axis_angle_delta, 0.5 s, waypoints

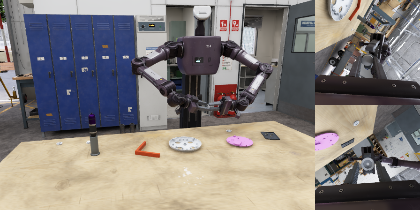R 444 -106 953, -15 95 -27, -88 0 47, 41. L 441 -77 949, 0 -100 0, 47 -1 88, 28. Base. Camera 1613 -619 1273, -95 18 -24, 19 98 -2

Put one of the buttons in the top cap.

right position: -0.1 0.7 -0.2; rotation: -0.39 -0.03 -0.92 0.3
left position: 0.0 0.0 0.0; gripper: 2.4
